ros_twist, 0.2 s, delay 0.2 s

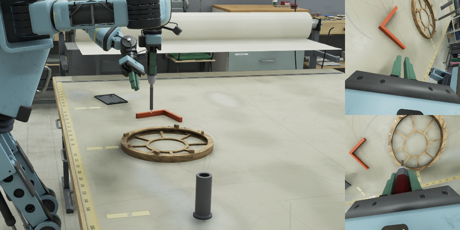R 436 -110 245, 0 0 -100, -9 -100 0, 32. L 447 241 103, 0 -75 -66, -71 -46 53, 9. Base. Camera 29 -1913 620, 25 93 -28, 97 -25 2

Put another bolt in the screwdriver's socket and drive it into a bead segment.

right_twist: {linear: {x: -0.149, y: -0.150, z: -0.046}, angular: {x: 0.00, y: 0.00, z: 0.00}}
right_gripper: {position: 0.000}
left_twist: {linear: {x: -0.059, y: 0.200, z: -0.027}, angular: {x: 0.79, y: 0.58, z: 0.89}}
left_gripper: {position: 0.010}
cmd_vel: {linear: {x: 0.000, y: 0.000}, angular: {z: 0.00}}
